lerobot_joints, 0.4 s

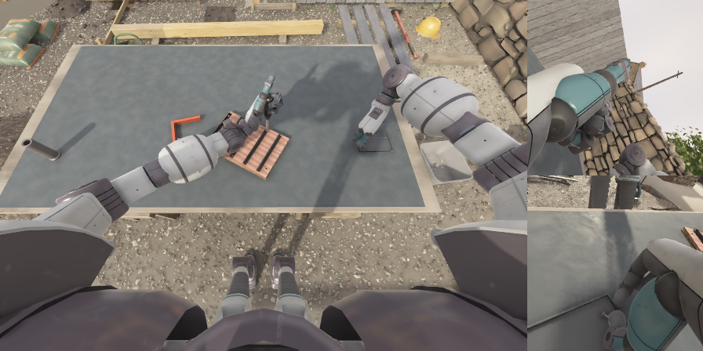R joints 58 49 -56 69 95 -102 -114, 572 -430 20, -15 -10 -98, -65 76 3, 0, tips 24 44 134, 27 73 135, 9 55 92. L joints 43 34 -64 93 31 28 107, 617 -88 212, -10 -95 30, -99 8 -7, 0, tips 85 -118 98, 31 -45 82, 7 -42 72. Torso joints 533. Base. Head 0 68. Camera 129 0 725, 38 0 -93, 0 -100 0
{"right_j1.pos": 57.8, "right_j2.pos": 48.9, "right_j3.pos": -56.0, "right_j4.pos": 68.6, "right_j5.pos": 94.6, "right_j6.pos": -102.0, "right_j7.pos": -114.2, "right_grip.pos": 0, "right_thumb_x.pos": 24.1, "right_thumb_y.pos": 43.6, "right_thumb_z.pos": 133.5, "right_index_x.pos": 26.9, "right_index_y.pos": 73.3, "right_index_z.pos": 135.4, "right_middle_x.pos": 8.8, "right_middle_y.pos": 54.8, "right_middle_z.pos": 92.3, "left_j1.pos": 43.4, "left_j2.pos": 33.6, "left_j3.pos": -64.5, "left_j4.pos": 92.9, "left_j5.pos": 31.5, "left_j6.pos": 28.3, "left_j7.pos": 107.1, "left_grip.pos": 0, "left_thumb_x.pos": 84.8, "left_thumb_y.pos": -117.6, "left_thumb_z.pos": 97.8, "left_index_x.pos": 31.3, "left_index_y.pos": -45.0, "left_index_z.pos": 82.1, "left_middle_x.pos": 6.7, "left_middle_y.pos": -41.9, "left_middle_z.pos": 72.3, "t1.pos": 533.4, "forward.pos": 0.0, "left.pos": 0.0, "turn_left.pos": 0.0, "pan.pos": 0.1, "tilt.pos": 67.9}

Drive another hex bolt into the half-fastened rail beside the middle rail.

{"right_j1.pos": 57.0, "right_j2.pos": 49.1, "right_j3.pos": -55.7, "right_j4.pos": 68.0, "right_j5.pos": 94.7, "right_j6.pos": -100.9, "right_j7.pos": -114.1, "right_grip.pos": 0, "right_thumb_x.pos": 24.2, "right_thumb_y.pos": 44.2, "right_thumb_z.pos": 133.1, "right_index_x.pos": 26.9, "right_index_y.pos": 73.3, "right_index_z.pos": 135.3, "right_middle_x.pos": 8.8, "right_middle_y.pos": 54.9, "right_middle_z.pos": 92.4, "left_j1.pos": 43.2, "left_j2.pos": 33.1, "left_j3.pos": -64.7, "left_j4.pos": 91.9, "left_j5.pos": 31.6, "left_j6.pos": 29.6, "left_j7.pos": 107.6, "left_grip.pos": 0, "left_thumb_x.pos": 83.4, "left_thumb_y.pos": -118.1, "left_thumb_z.pos": 98.2, "left_index_x.pos": 31.6, "left_index_y.pos": -46.5, "left_index_z.pos": 77.4, "left_middle_x.pos": 7.1, "left_middle_y.pos": -45.7, "left_middle_z.pos": 69.7, "t1.pos": 533.0, "forward.pos": 0.0, "left.pos": 0.2, "turn_left.pos": 0.0, "pan.pos": 0.1, "tilt.pos": 67.9}
